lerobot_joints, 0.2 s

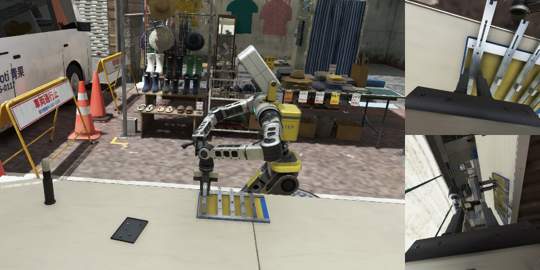R joints 66 14 -93 84 0 26 -25, 391 198 909, -12 99 0, -1 0 -100, 40. L joints 63 85 -78 109 -97 77 -65, 356 419 799, 0 0 -100, -100 0 0, 18. Torso joints 339. Base. Camera 343 1839 1608, 3 -94 -34, -100 -5 5
{"right_j1.pos": 65.9, "right_j2.pos": 13.5, "right_j3.pos": -93.2, "right_j4.pos": 84.1, "right_j5.pos": 0.3, "right_j6.pos": 25.7, "right_j7.pos": -25.3, "right_grip.pos": 36, "left_j1.pos": 63.2, "left_j2.pos": 84.7, "left_j3.pos": -78.1, "left_j4.pos": 108.6, "left_j5.pos": -97.3, "left_j6.pos": 77.0, "left_j7.pos": -65.4, "left_grip.pos": 16, "t1.pos": 339.4, "forward.pos": 0.0, "left.pos": 0.0, "turn_left.pos": 0.0}

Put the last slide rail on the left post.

{"right_j1.pos": 66.0, "right_j2.pos": 13.5, "right_j3.pos": -93.3, "right_j4.pos": 84.1, "right_j5.pos": 0.3, "right_j6.pos": 25.8, "right_j7.pos": -25.3, "right_grip.pos": 36, "left_j1.pos": 62.7, "left_j2.pos": 82.5, "left_j3.pos": -78.3, "left_j4.pos": 107.6, "left_j5.pos": -98.3, "left_j6.pos": 76.5, "left_j7.pos": -64.3, "left_grip.pos": 0, "t1.pos": 339.4, "forward.pos": 0.0, "left.pos": 0.0, "turn_left.pos": 0.0}
